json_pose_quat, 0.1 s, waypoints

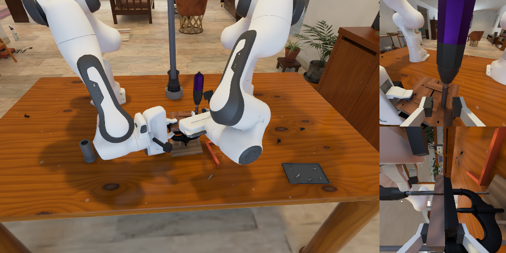R 455 -4 133, -40 92 0, 0 0 -100, 34. L 470 91 205, -92 -37 -15, -37 93 1, 28. Camera 1118 3 669, -78 6 -63, 7 100 1
{"right": {"position": [0.455, -0.004, 0.133], "rotation": [0.692, -0.692, -0.144, 0.145], "gripper": 0.034}, "left": {"position": [0.470, 0.091, 0.205], "rotation": [0.641, 0.147, -0.743, 0.121], "gripper": 0.028}}

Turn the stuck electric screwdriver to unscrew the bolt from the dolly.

{"right": {"position": [0.455, -0.003, 0.133], "rotation": [0.694, -0.691, -0.143, 0.145], "gripper": 0.033}}
